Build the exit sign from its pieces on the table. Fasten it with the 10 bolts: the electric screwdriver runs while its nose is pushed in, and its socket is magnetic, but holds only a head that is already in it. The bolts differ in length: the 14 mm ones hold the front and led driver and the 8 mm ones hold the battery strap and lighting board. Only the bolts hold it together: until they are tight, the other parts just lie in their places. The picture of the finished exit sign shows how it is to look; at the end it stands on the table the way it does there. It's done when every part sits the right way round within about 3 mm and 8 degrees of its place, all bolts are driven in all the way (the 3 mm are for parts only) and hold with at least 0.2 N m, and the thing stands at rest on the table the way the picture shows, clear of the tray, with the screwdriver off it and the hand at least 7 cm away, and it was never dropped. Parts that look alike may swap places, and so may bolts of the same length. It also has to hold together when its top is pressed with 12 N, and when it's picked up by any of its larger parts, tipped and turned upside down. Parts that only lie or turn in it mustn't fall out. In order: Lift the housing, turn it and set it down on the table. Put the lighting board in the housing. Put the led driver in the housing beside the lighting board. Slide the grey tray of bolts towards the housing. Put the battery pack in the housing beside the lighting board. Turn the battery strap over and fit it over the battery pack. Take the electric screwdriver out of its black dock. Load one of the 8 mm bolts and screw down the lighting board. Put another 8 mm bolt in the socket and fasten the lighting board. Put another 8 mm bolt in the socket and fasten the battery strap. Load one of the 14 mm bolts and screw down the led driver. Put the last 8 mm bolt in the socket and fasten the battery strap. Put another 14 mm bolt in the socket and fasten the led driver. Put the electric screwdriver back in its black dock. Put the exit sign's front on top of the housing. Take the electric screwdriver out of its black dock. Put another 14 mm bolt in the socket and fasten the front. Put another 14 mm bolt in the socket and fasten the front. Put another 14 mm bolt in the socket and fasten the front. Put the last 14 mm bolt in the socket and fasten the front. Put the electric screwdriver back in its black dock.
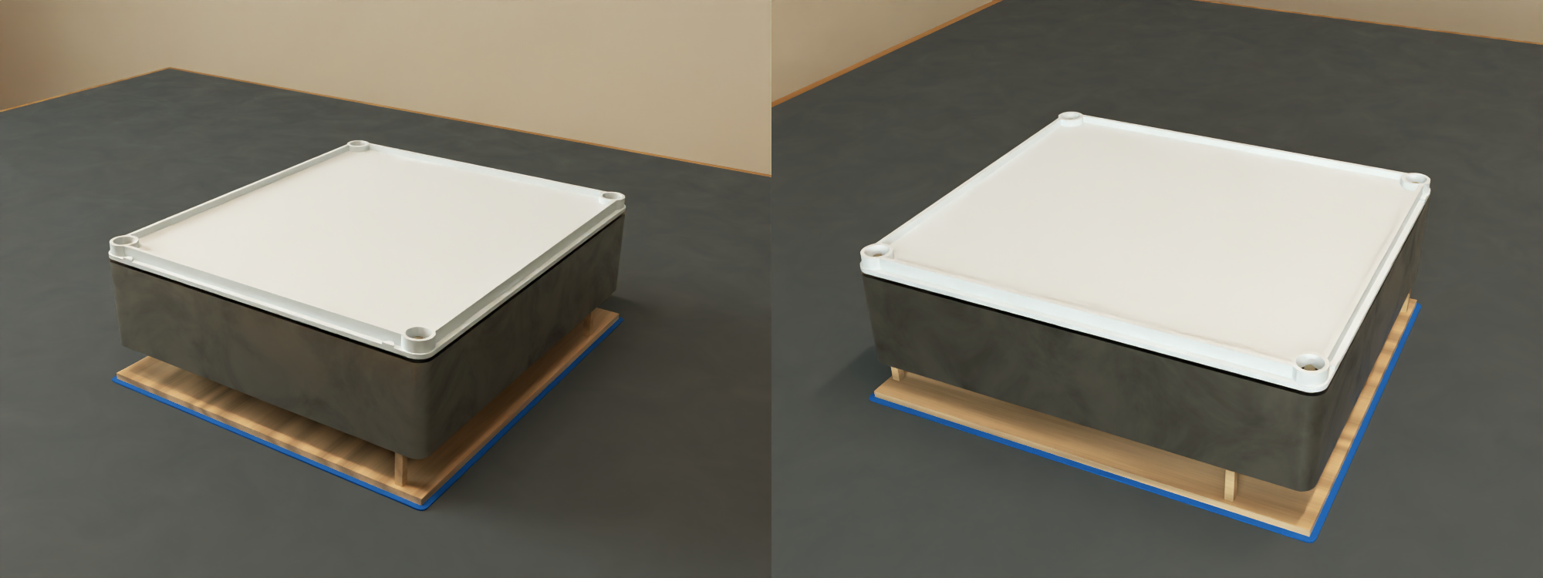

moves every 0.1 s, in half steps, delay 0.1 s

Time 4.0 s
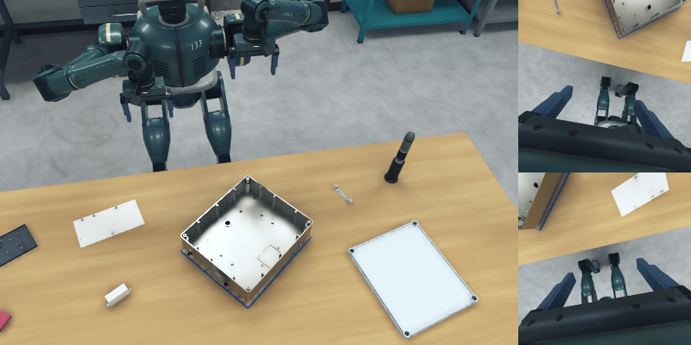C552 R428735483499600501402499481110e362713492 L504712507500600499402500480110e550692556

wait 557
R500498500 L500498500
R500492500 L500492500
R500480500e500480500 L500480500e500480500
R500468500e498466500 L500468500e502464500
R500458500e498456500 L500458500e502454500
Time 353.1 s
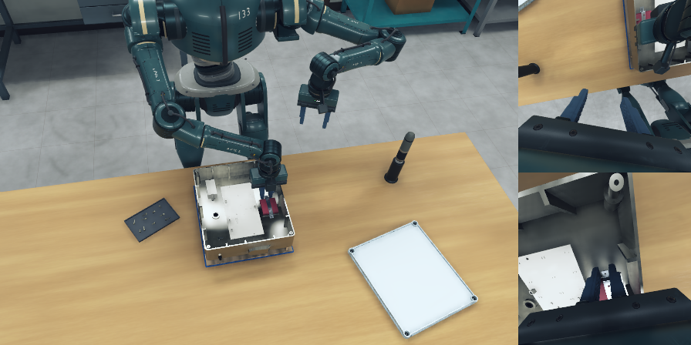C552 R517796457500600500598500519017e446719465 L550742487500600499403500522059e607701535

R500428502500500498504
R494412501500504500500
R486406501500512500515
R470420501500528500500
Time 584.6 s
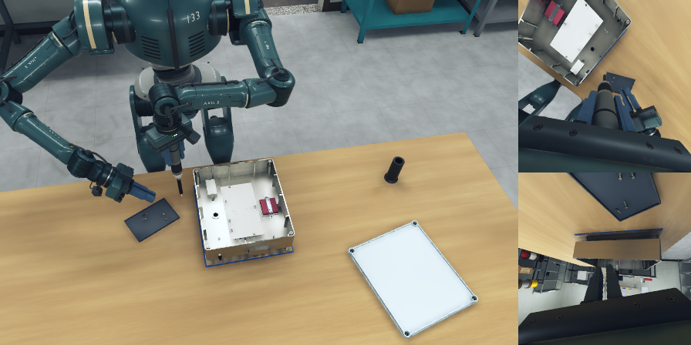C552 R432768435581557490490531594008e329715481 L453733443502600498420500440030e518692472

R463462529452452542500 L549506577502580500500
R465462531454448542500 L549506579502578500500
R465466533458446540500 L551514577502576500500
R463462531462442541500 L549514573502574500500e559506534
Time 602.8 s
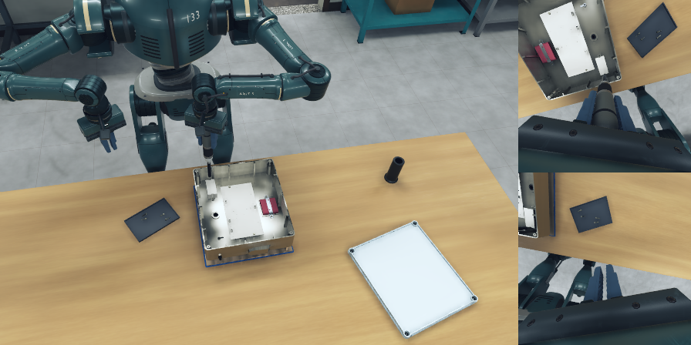C552 R403742457500600501419500441008e330693472 L471746469500600498405500531030e545697486

L586472506
L598488507
L602494510
L601494512500500500500
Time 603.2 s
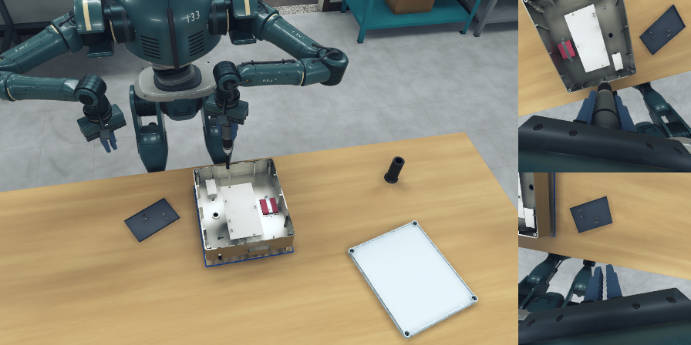C552 R403742457500600501419500441008e330693472 L488739470499600498405500531030e558693498

L601496512e553486595
L601496512
L603494512
L601494512
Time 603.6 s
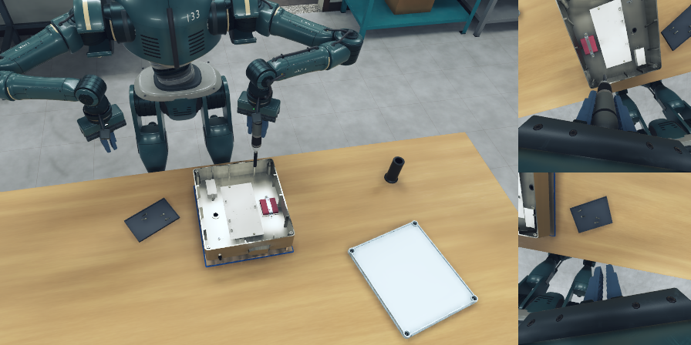C552 R403741457500600501419500441008e329693472 L510738473499600498405500531030e570691519

L599494511
L599494513
L601492512
L601492512
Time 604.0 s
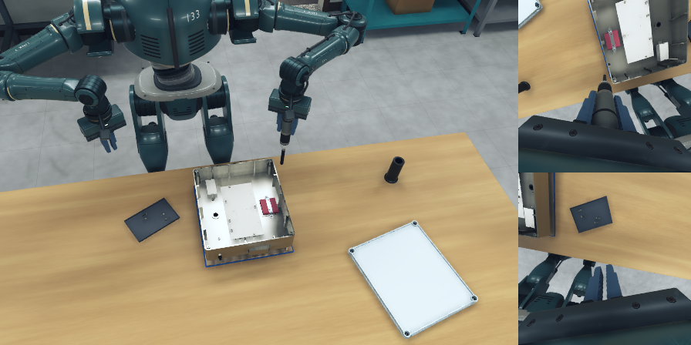C552 R403742457500600501419500441008e329693472 L531737475499600498405500531030e575688538

L599494511
L597494511
L598492509
L598492509
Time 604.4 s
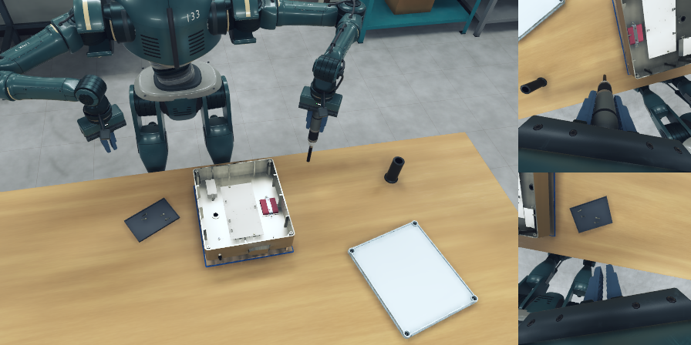C552 R403742457500600501419500441008e329693472 L553736478499600498405500531030e576686550

L599494511
L599494511
L601494512
L602494510500502500500
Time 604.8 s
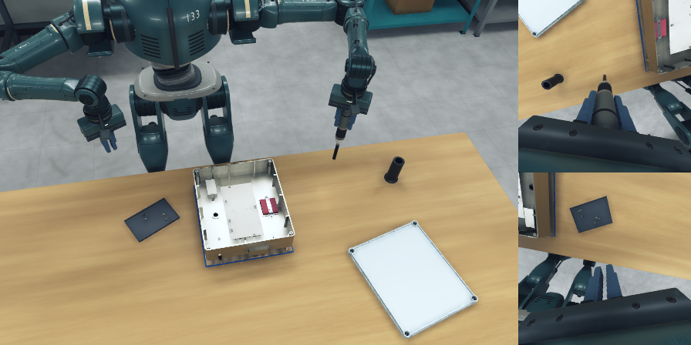C552 R403742457500600501419500441008e329693472 L571735480499600499405500531030e575685556

L602492508
L600492507
L600492507
L600494509
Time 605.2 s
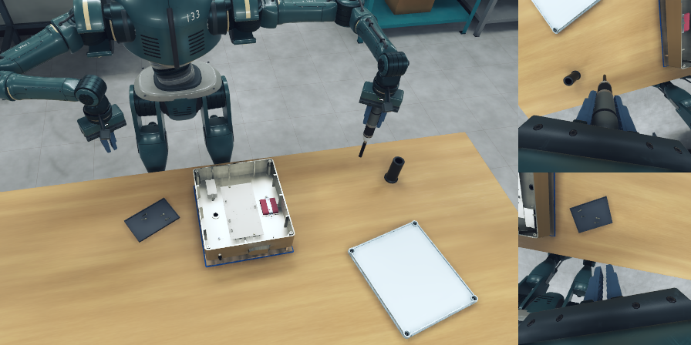C552 R403742457500600501419500441008e329693472 L596734482499600499405499532030e576685555

L599496511
L597498511
L593498511e499498446
Re500502500 L574510507
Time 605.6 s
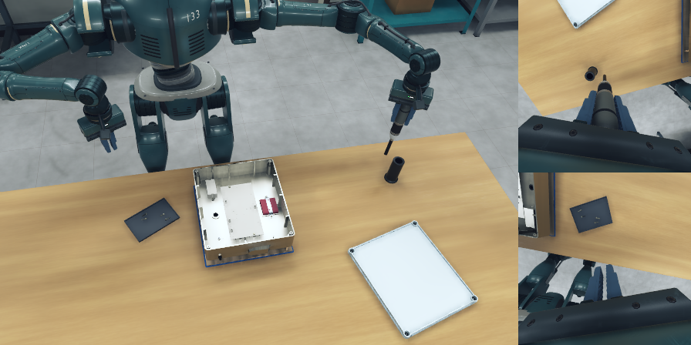C552 R403742457500600501419500441008e329693472 L617733484499600499405499532030e576687547

L544526502e499502468
L520528500
hold
hold
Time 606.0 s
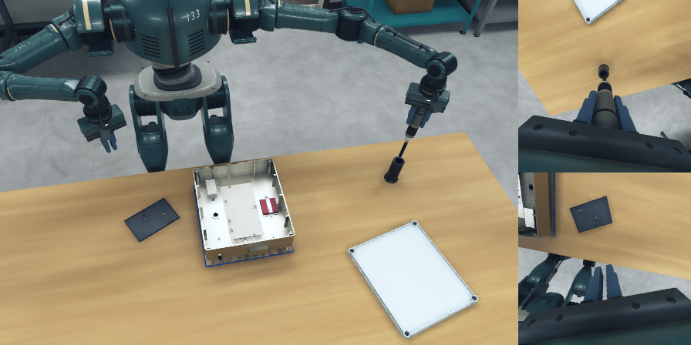C552 R403741457500600501419500441008e330693472 L628737486499600499405500532030e576687539

L498498498
hold
hold
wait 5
L500506500
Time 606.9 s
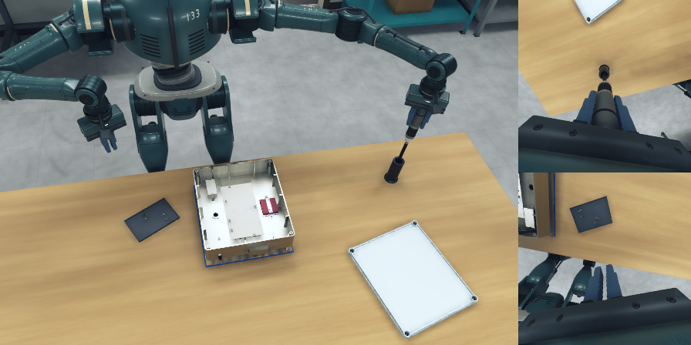C552 R403742457500600501419500441008e330693472 L628738485499600499405500532030e576687539

L500518500502498498500
L500532498
L498542498
L498550498
